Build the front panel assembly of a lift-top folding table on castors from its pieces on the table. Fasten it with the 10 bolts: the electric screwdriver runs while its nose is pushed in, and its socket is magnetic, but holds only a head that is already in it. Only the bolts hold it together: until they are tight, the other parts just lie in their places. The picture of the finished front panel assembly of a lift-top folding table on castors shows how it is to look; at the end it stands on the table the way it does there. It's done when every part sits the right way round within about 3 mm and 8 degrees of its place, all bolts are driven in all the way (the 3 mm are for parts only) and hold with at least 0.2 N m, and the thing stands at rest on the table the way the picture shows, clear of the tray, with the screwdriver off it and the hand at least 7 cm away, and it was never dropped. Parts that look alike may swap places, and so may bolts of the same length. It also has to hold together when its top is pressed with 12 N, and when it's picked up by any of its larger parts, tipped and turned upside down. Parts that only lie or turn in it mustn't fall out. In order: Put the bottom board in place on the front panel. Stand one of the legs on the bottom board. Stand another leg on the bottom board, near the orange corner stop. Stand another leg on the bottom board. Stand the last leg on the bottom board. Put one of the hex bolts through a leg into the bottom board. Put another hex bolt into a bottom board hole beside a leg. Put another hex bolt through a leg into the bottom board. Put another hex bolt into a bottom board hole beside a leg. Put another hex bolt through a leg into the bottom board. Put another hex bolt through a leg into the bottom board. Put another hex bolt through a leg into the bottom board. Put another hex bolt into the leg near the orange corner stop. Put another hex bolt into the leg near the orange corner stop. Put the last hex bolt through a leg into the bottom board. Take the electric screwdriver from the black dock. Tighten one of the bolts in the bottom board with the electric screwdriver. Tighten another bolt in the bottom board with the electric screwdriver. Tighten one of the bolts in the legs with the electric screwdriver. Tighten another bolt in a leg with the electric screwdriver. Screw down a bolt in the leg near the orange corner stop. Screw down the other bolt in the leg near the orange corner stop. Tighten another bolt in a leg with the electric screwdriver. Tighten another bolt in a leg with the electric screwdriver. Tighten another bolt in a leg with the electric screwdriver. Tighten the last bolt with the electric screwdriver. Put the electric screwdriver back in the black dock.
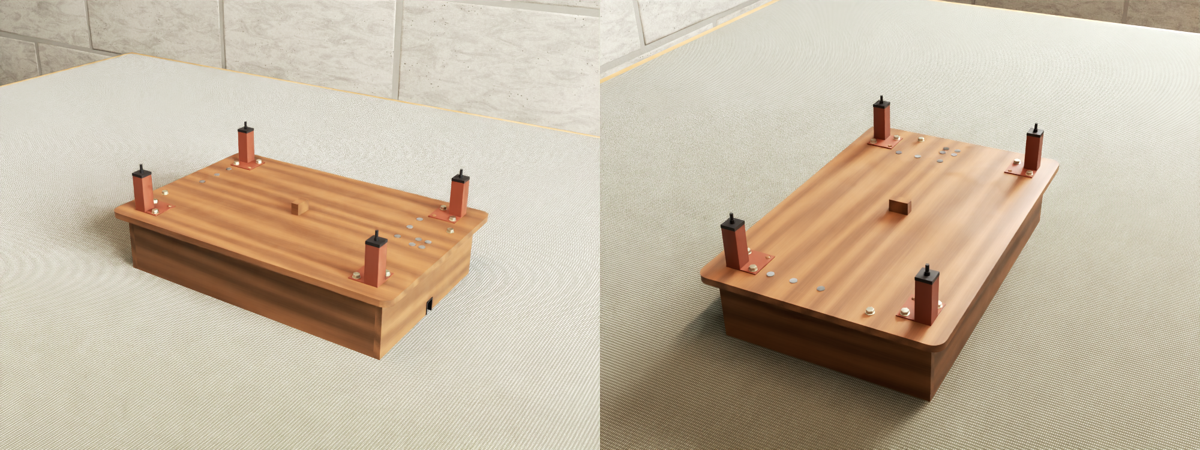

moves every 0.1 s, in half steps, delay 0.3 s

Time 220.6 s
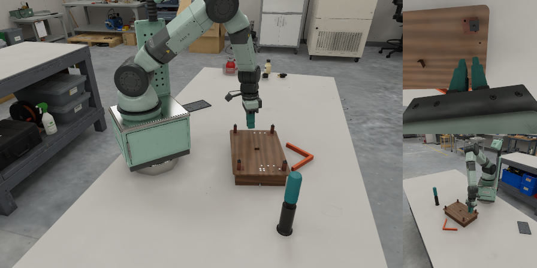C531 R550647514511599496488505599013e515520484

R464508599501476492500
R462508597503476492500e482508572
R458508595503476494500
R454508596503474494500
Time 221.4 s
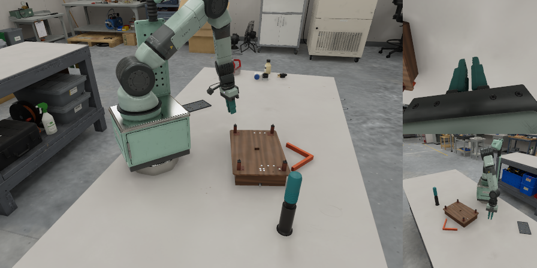C531 R533651557520598505453506588013e507523517

R445508590505474493500e471516554
R444510594507474493500e490526537
R450508593509474493500e508534524
R450508595511474492500e515542521
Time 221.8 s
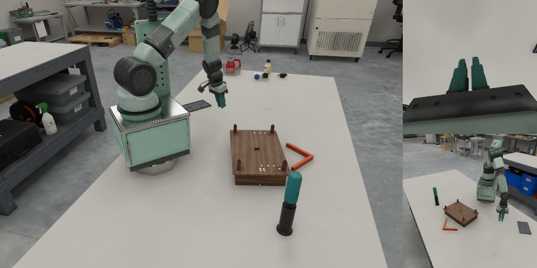C531 R522653577523596512437506578013e500526530

R452506596514476490500e515544521
R456506598518476491500e515550521
R460508597522476489500e517556519
R465510590522478489500e517558517
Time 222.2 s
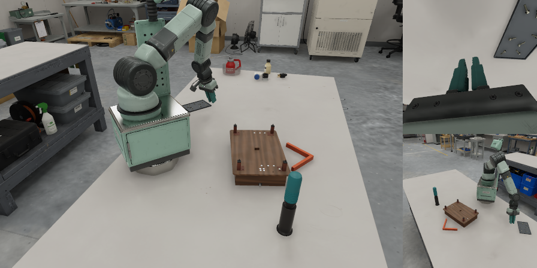C531 R511655598526593524424505564013e502535535

R470512582522480491500e518562515
R477514567519484493500
R483518552515486494500e513554508
R489520531509492497500
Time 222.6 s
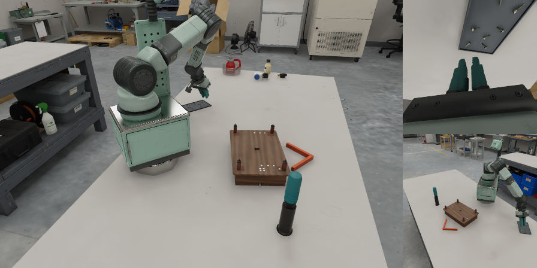C531 R503657618527586543414502551013e505548540

R496518512504496499500
R497512506
R500508502
hold
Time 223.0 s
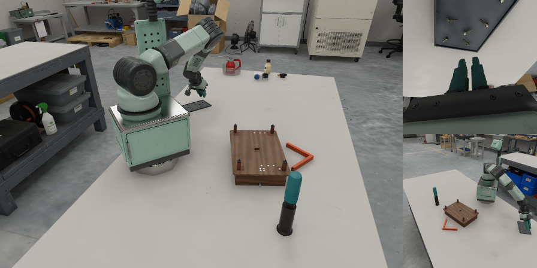C531 R500661626526582551411500545013e507556542

hold
hold
hold
hold
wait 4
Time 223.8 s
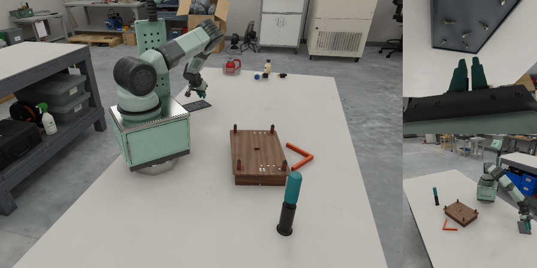C531 R500662626526582551411500545013e507557542

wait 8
R500502502500488500500
R496506501500462500500
R494512499500440500500
R492516499500430498500
R490518498500436498500
R494520499500464500500
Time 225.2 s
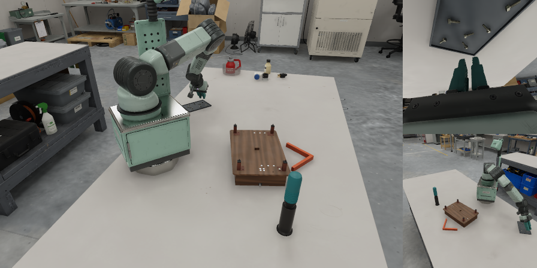C531 R499663627513582556402501521013e509557539

R498518500
R500514500
R500510500
R500506498
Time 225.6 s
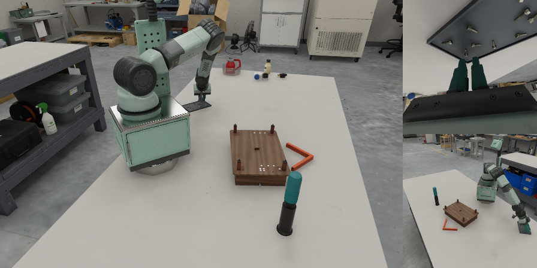C531 R498667627496582557400502491013e509557540

hold
R500502500
R500502502500500500487
hold
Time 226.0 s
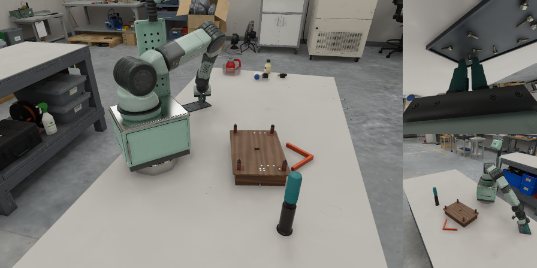C531 R498669626496582557400501491013e509559540

hold
hold
hold
hold
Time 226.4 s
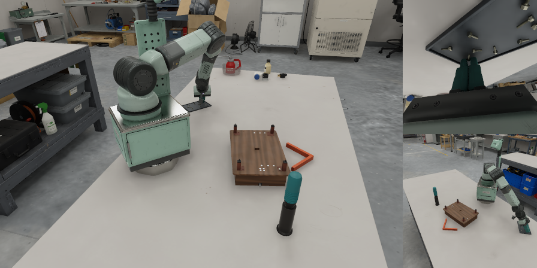C531 R498669627496582557400501491006e509559540

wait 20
Re507506495
Re516514486
Re524524478
Re529532472
Re531540469
Re534548465
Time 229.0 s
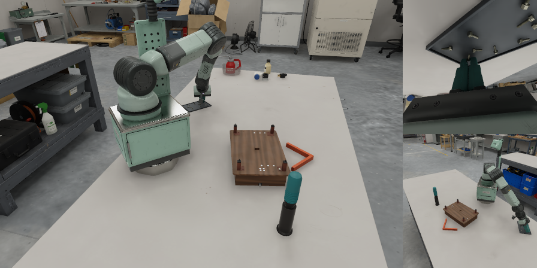C531 R498669627496582557400501491006e512562538

Re533556461
R500486498
R503470496498502500500
R509460479488512498500
